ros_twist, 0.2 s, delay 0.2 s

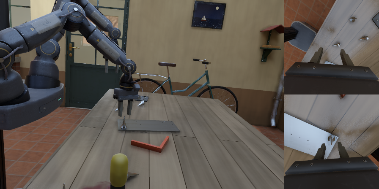R 482 92 87, 0 0 -100, -77 -64 0, 39. L 355 422 238, -1 0 -100, 87 50 -1, 56. Base. Camera 563 -873 415, -1 97 -23, 100 3 9

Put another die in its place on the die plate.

right_twist: {linear: {x: -0.028, y: -0.182, z: -0.005}, angular: {x: 0.00, y: 0.00, z: 0.04}}
right_gripper: {position: 0.043}
left_twist: {linear: {x: 0.000, y: 0.000, z: 0.000}, angular: {x: 0.00, y: 0.00, z: 0.00}}
left_gripper: {position: 0.056}
cmd_vel: {linear: {x: 0.000, y: 0.000}, angular: {z: 0.00}}
